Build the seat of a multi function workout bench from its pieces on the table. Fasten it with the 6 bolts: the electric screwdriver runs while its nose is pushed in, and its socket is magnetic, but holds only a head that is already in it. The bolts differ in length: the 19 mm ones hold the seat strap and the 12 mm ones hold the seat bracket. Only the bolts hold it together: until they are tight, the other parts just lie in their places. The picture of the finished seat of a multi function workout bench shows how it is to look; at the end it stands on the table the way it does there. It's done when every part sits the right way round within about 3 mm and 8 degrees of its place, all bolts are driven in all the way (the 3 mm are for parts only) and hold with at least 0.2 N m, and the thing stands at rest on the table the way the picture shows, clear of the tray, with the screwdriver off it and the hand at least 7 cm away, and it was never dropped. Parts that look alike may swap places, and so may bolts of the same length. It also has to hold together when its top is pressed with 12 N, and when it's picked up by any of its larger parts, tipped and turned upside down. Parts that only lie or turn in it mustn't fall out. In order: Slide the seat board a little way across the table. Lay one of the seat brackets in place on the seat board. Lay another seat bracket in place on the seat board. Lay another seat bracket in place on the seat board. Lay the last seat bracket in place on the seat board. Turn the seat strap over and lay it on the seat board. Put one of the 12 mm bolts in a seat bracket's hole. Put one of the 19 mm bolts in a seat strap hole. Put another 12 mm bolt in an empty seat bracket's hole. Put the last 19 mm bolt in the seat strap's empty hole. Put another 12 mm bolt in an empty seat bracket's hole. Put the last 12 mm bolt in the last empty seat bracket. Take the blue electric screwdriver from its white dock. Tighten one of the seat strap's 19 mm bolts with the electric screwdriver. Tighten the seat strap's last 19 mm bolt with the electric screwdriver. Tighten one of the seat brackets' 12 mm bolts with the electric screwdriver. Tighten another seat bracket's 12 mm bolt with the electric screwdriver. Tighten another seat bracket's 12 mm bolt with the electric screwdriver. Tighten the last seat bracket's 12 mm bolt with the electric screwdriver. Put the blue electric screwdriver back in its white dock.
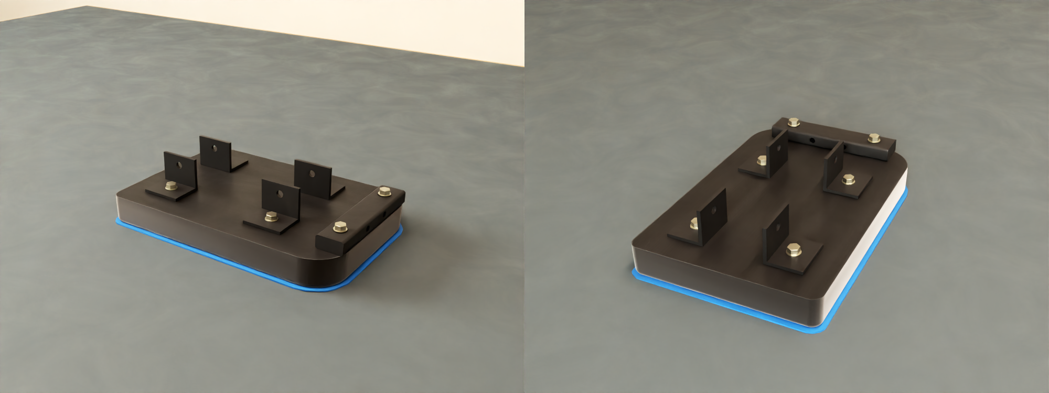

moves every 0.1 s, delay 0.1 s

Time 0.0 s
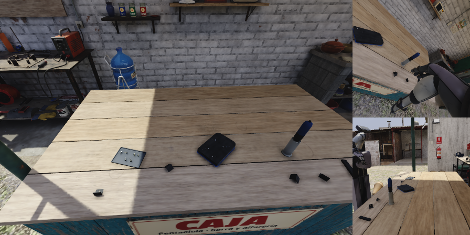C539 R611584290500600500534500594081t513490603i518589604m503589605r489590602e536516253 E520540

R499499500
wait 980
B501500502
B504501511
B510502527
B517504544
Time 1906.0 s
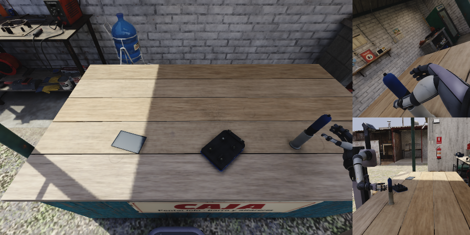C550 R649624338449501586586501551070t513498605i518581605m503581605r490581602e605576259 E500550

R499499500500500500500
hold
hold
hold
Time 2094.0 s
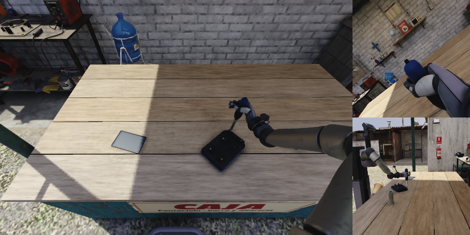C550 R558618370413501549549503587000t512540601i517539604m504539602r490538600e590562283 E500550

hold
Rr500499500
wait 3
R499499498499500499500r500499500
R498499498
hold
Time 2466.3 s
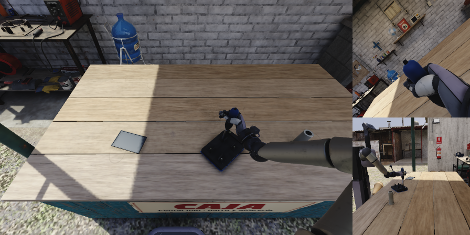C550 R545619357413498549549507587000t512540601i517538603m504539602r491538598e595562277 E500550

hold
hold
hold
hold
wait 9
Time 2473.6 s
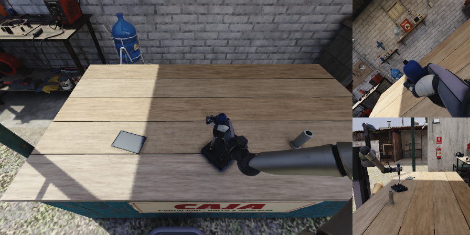C550 R528611342413497549549507587000t512540601i517538603m504539602r491537598e596557274 E500550

Ri498478485
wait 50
Rr500501500
hold
hold
hold
hold
hold
hold
hold
hold
hold
hold
hold
hold
hold
hold
hold
hold
hold
hold
hold
hold
hold
hold
hold
hold
hold
hold
hold
hold
hold
hold
hold
hold
hold
hold
hold
hold
Rr500501500
hold
hold
Ri498477484r500503502
hold
hold
hold
hold
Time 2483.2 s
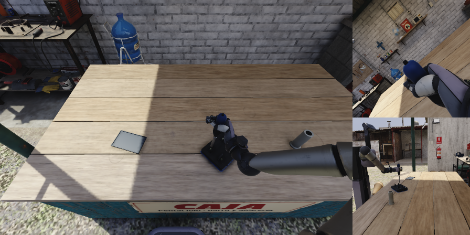C550 R528611342413497549549507587000t512540601i517537603m504539602r491541600e596557274 E500550

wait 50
R498499499499500498500
R496501500498500497500
R494502501498500496500
R494503501498500496500
R494504501
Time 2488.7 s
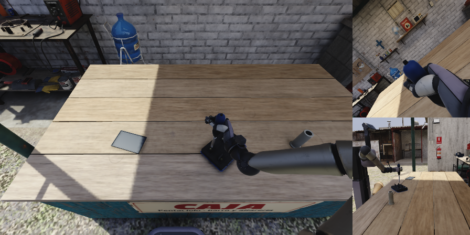C550 R527612342413501549549507587000t512540601i517537603m504539602r491541600e595556275 E500550

R495504501499500497500
R495505501499500497500
R495505501499500497500
R495505501498500497500
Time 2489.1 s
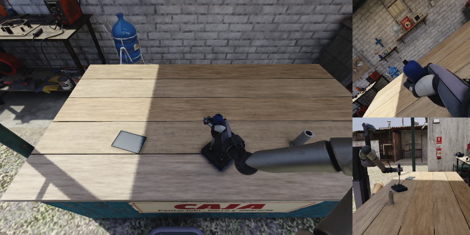C550 R526613342413504549549507587000t512540601i517537603m504539602r491541600e593556277 E500550

R495504501498500497500
R496504500498500497500
R496504500
R497504500
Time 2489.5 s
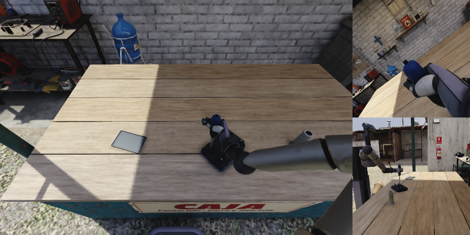C550 R525615343413507549549507587000t512540601i517537603m504539602r491541600e592556278 E500550

R498504500
R499503499
R499503499
R499502499
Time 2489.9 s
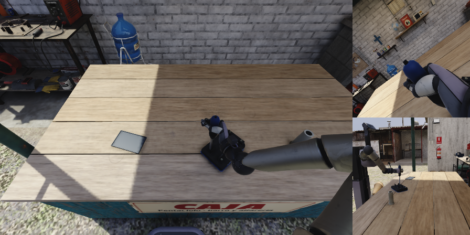C550 R524617343413507549549507587000t512540601i517537603m504539602r491541600e591557279 E500550

R499502500
R499502500
R499502499
R499503499
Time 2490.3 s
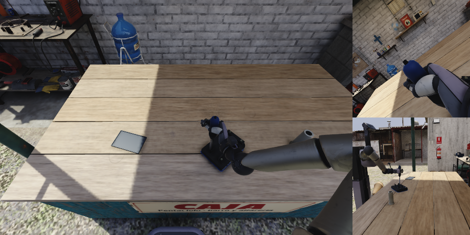C550 R524618343413507549549507587000t512540601i517537603m504539602r491541600e591558280 E500550

R499503499
R499503499
R499503499
R500503499
R500504500
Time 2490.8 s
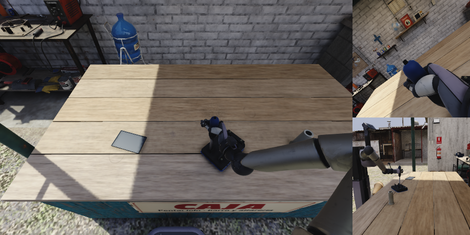C550 R524618343413507549549507587000t512540601i517537603m504539602r491541600e591558281 E500550

hold
R501503499
R502502498501500501500
R503501497501500502500
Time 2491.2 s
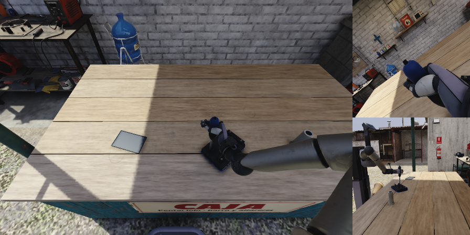C550 R524619343413508549549507587000t512540601i517537603m504539602r491541600e591558281 E500550

R504501497501500503500
R504502498
R503502498501500502500
R503502498501500502500
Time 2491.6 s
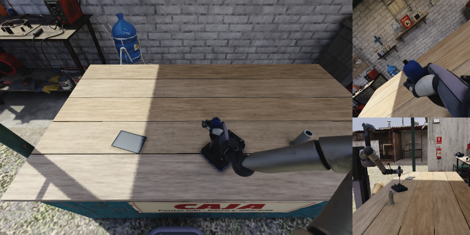C550 R525618343413505549549507587000t512540601i517537603m504539602r491541600e592559280 E500550

R503502498501500503500
R503502498
R503502498501500503500
R503503498
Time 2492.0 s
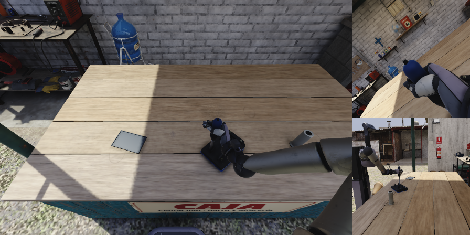C550 R527618342413503549549507587000t512540601i517537603m504539602r491541600e593560279 E500550

R503503498501500503500
R503503498
R503502498501500503500
hold
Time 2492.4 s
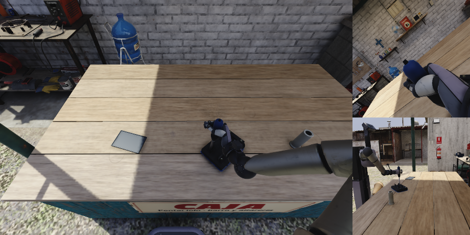C550 R528618342413500549548507587000t512540601i517537603m504539602r491541600e594561279 E500550

R501503499
hold
hold
R499504500
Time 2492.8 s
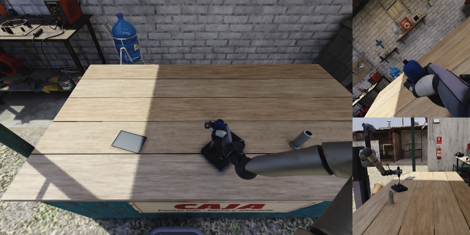C550 R528618341413499549548507587000t512540601i517537603m504539602r491541600e594561278 E500550

hold
R499504500
hold
R499504499
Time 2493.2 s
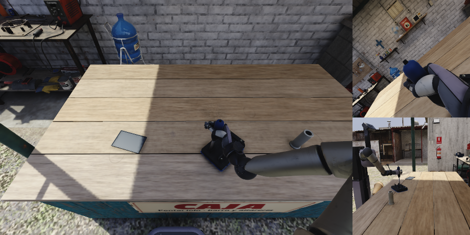C550 R528619341413499549548507587000t512540601i517537603m504539602r491541600e594562279 E500550

hold
hold
hold
R500503500
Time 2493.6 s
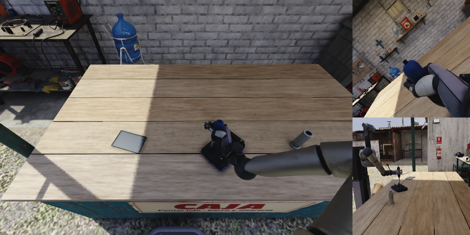C550 R528619341413499549548507587000t512540601i517537603m504539602r491541600e594562279 E500550

R501503500
hold
hold
hold
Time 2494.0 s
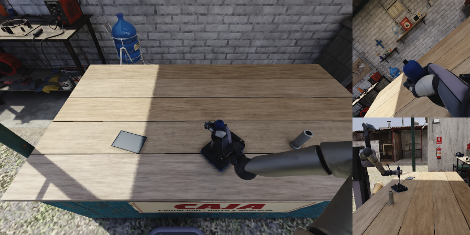C550 R528619341413499549548507587000t512540601i517537603m504539602r491541600e594562279 E500550

hold
hold
hold
hold
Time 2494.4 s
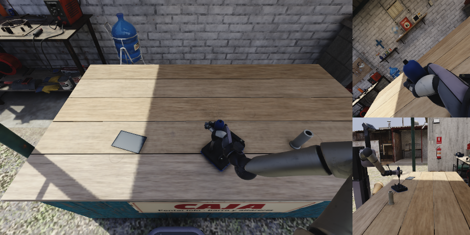C550 R528619341413499549548507587000t512540601i517537603m504539602r491541600e594562279 E500550

hold
hold
Ri498477485
Rt512522487
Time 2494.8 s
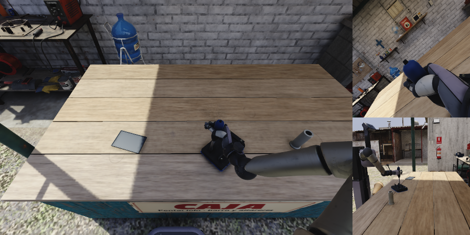C550 R528619341412499548548507587000t512540601i517538603m504539602r491541600e594562279 E500550

hold
Ri498477484
hold
hold
hold
Ri498477484
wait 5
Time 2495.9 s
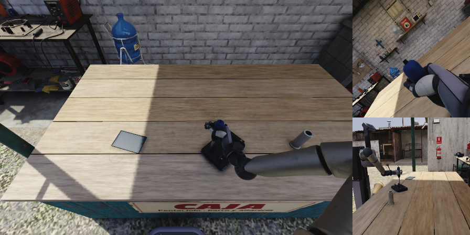C550 R528619341413499549548507587000t512540601i517538603m504539602r491541600e594562279 E500550

hold
hold
hold
hold
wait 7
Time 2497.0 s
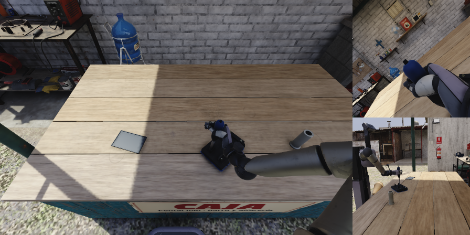C550 R528619341413499549548507587000t512540601i517538603m504539602r491541600e594562279 E500550

hold
hold
hold
hold
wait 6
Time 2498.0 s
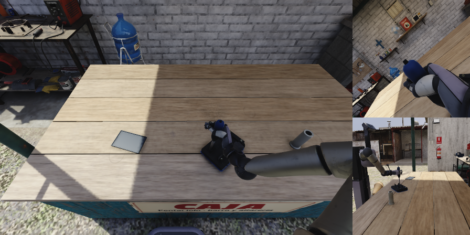C550 R528619341413499549548507587000t512540601i517538603m504539602r491541600e594562279 E500550

hold
hold
hold
hold
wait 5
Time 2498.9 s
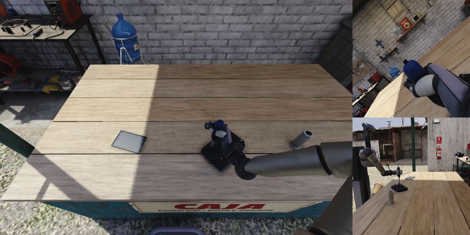C550 R528619341413499549548507587000t512540601i517538603m504539602r491541600e594562279 E500550

hold
hold
hold
hold
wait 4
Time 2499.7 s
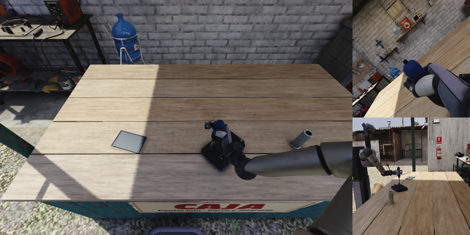C550 R528619341413499549548507587000t512540601i517538603m504539602r491541600e594562279 E500550

hold
hold
hold
hold
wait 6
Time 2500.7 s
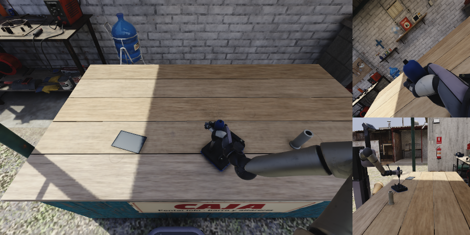C550 R528619341413499549548507587000t512540601i517538603m504539602r491541600e594562279 E500550

hold
hold
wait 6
R499499499
R499494499
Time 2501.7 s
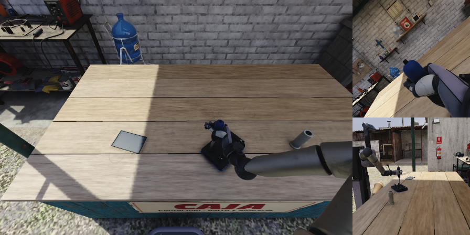C550 R528619341413499549548507587000t512540601i517538603m504539602r491541600e594562279 E500550

R499487498
R501481498
R503475495
R507476491
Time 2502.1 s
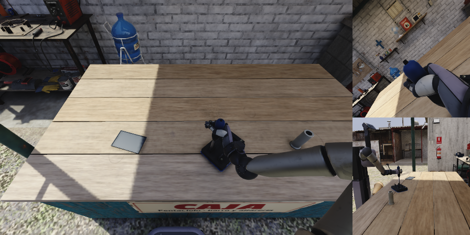C550 R528615340413498549548508587000t512540601i517538603m504539602r491541600e595559275 E500550

R512482485e517495468
R516491480
R516497478
R514501479
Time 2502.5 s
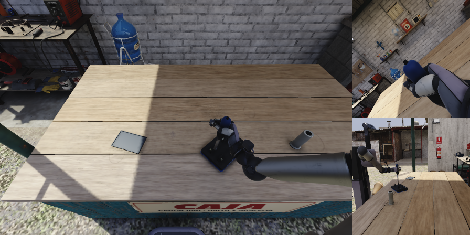C550 R533610336413498549549508587000t512540601i517538603m504539602r491541600e601558264 E500550

R510501483
R508500487
R506499490
R505498493
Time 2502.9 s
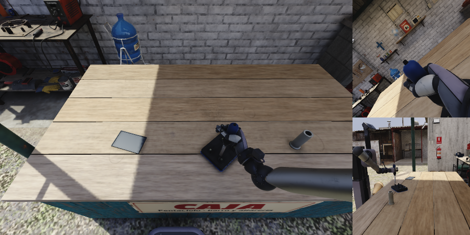C550 R537611331413498549548507587000t512540601i517538603m504539602r491541600e603558259 E500550

R504499495
R502500496
R501500498
hold
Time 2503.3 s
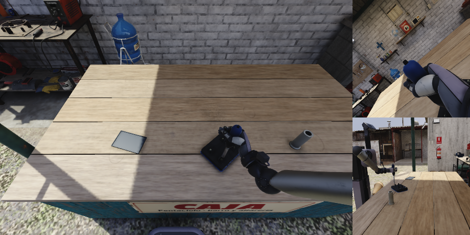C550 R538611329413498549548507587000t512540601i517538603m504539602r491541600e603557258 E500550

hold
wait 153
R498500499500500499500
R496501499500500497500
R494503499500500496500
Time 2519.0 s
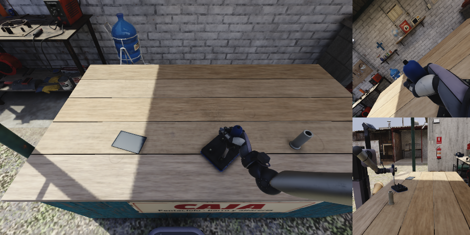C550 R538611329413498549548507587000t512540601i517538603m504539602r491541600e603557258 E500550

R493503499500500495500
R493504499
R494503499500500496500
R494504499
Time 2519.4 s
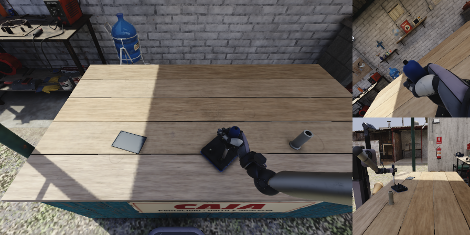C550 R537613329413501549549505587000t512540601i517538603m504539602r491541600e603558259 E500550

R495504499500500497500
R494504499500500497500
R494504499500500496500
R494504499500500496500
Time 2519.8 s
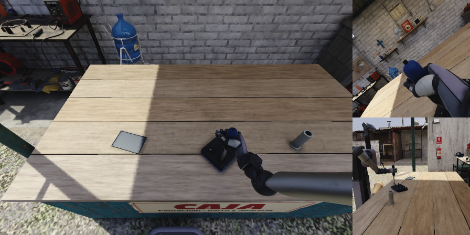C550 R535614328413504549549504587000t512540601i517538603m504539602r491541600e603559260 E500550

R494504499501500496500
R494504499501500496500e500506502
R495504499
R496504499
